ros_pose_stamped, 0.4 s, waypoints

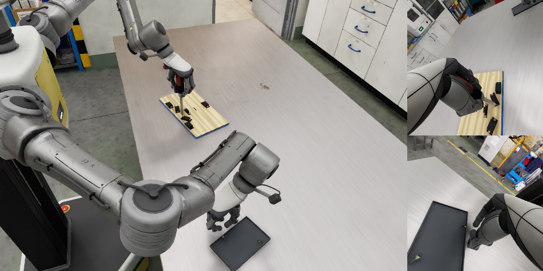R 517 -431 28, 1 -3 -100, -100 -7 -1, 0, tips 18 39 123, 19 63 124, 7 47 80, -11 43 71. L 537 105 141, -1 5 -100, -77 64 4, 19, tips 15 -31 134, 26 -66 135, 7 -66 135, -11 -47 60. Base. Camera 327 -848 794, 22 70 -67, 95 -30 0
right_pose: {position: {x: 0.5166, y: -0.4313, z: 0.0276}, orientation: {x: 0.730, y: -0.684, z: 0.014, w: 0.009}}
right_gripper: {position: 0.0000}
right_thumb: {thumb_x: 0.0178, thumb_y: 0.0393, thumb_z: 0.1225}
right_index: {index_x: 0.0189, index_y: 0.0631, index_z: 0.1238}
right_middle: {middle_x: 0.0068, middle_y: 0.0468, middle_z: 0.0796}
right_ring: {ring_x: -0.0106, ring_y: 0.0434, ring_z: 0.0712}
left_pose: {position: {x: 0.5368, y: 0.1055, z: 0.1410}, orientation: {x: -0.423, y: 0.906, z: 0.023, w: 0.004}}
left_gripper: {position: 0.0192}
left_thumb: {thumb_x: 0.0153, thumb_y: -0.0306, thumb_z: 0.1340}
left_index: {index_x: 0.0260, index_y: -0.0661, index_z: 0.1347}
left_middle: {middle_x: 0.0069, middle_y: -0.0660, middle_z: 0.1347}
left_ring: {ring_x: -0.0110, ring_y: -0.0469, ring_z: 0.0602}
base: {forward: 0.0000, left: 0.0000, turn_left: 0.000}

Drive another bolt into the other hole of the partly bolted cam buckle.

right_pose: {position: {x: 0.5165, y: -0.4312, z: 0.0278}, orientation: {x: 0.730, y: -0.684, z: 0.014, w: 0.009}}
right_gripper: {position: 0.0002}
right_thumb: {thumb_x: 0.0178, thumb_y: 0.0399, thumb_z: 0.1225}
right_index: {index_x: 0.0188, index_y: 0.0623, index_z: 0.1236}
right_middle: {middle_x: 0.0064, middle_y: 0.0468, middle_z: 0.0798}
right_ring: {ring_x: -0.0106, ring_y: 0.0437, ring_z: 0.0705}
left_pose: {position: {x: 0.5382, y: 0.1034, z: 0.1364}, orientation: {x: -0.423, y: 0.906, z: 0.023, w: 0.004}}
left_gripper: {position: 0.0042}
left_thumb: {thumb_x: 0.0103, thumb_y: -0.0617, thumb_z: 0.1220}
left_index: {index_x: 0.0232, index_y: -0.0518, index_z: 0.1296}
left_middle: {middle_x: 0.0069, middle_y: -0.0539, middle_z: 0.1295}
left_ring: {ring_x: -0.0110, ring_y: -0.0470, ring_z: 0.0602}
